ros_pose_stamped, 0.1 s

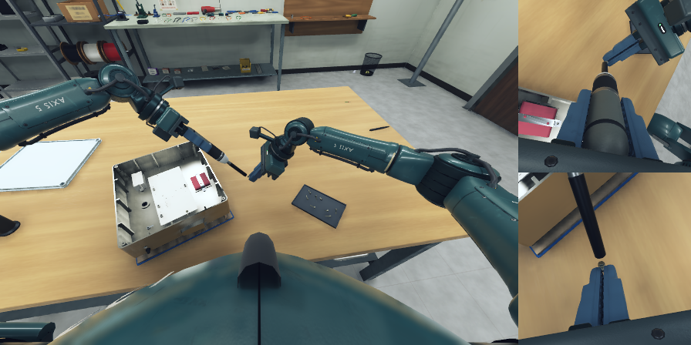R 491 18 72, 0 57 -82, 100 0 0, 2. L 491 146 200, 1 -64 -76, -76 -50 41, 29. Base. Head 0 48. Camera 108 0 518, 67 0 -74, 0 -100 0
right_pose: {position: {x: 0.4913, y: 0.0182, z: 0.0723}, orientation: {x: -0.674, y: -0.677, z: -0.209, w: 0.210}}
right_gripper: {position: 0.0016}
left_pose: {position: {x: 0.4906, y: 0.1456, z: 0.1999}, orientation: {x: 0.853, y: -0.393, z: 0.148, w: 0.309}}
left_gripper: {position: 0.0294}
base: {forward: 0.0000, left: 0.0000, turn_left: 0.000}
head: {pan: 0.000, tilt: 0.839}

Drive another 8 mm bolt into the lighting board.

right_pose: {position: {x: 0.4912, y: 0.0180, z: 0.0724}, orientation: {x: -0.674, y: -0.677, z: -0.209, w: 0.210}}
right_gripper: {position: 0.0000}
left_pose: {position: {x: 0.4906, y: 0.1455, z: 0.2006}, orientation: {x: 0.851, y: -0.394, z: 0.153, w: 0.311}}
left_gripper: {position: 0.0156}
base: {forward: -0.0001, left: 0.0001, turn_left: 0.000}
